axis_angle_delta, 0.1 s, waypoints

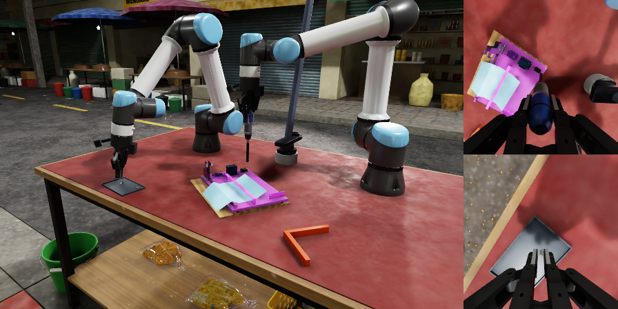R 606 -390 52, 11 -14 -98, -83 -56 -1, 10. L 248 -50 243, 1 -1 -100, -100 -5 -1, 29. Camera 1262 600 482, -77 -55 -31, -58 81 0

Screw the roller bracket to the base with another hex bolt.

right position: -0.1 0.0 -0.7; rotation: 0.85 0.52 0.05 0.5; gripper: 1.0
left position: 0.0 0.0 0.0; gripper: 0.0
